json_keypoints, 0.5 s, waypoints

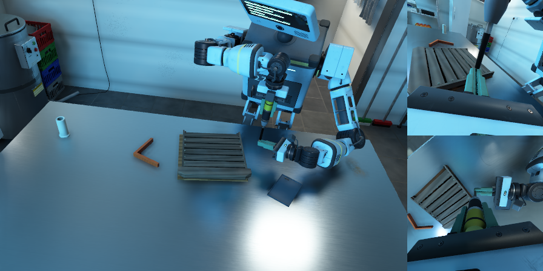R 451 29 272, 0 0 -100, 0 100 0, 32. L 452 37 113, -20 -97 -15, -98 20 0, 2. Base. Camera 1493 109 937, -74 -24 -63, -36 93 7
{"right": {"points": [451.1, 29.7, 391.5, 450.7, 3.4, 271.6, 450.6, 55.5, 271.5]}, "left": {"points": [476.5, 152.8, 131.1, 441.6, 38.8, 113.1, 462.9, 34.4, 113.1]}, "base": [0.0, 0.0, 0.000]}

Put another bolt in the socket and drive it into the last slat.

{"right": {"points": [452.1, 26.0, 391.6, 451.6, 8.4, 271.6, 451.5, 43.0, 271.6]}, "left": {"points": [476.5, 152.8, 131.4, 441.2, 38.9, 113.5, 463.4, 34.3, 113.5]}, "base": [0.1, -0.2, 0.000]}
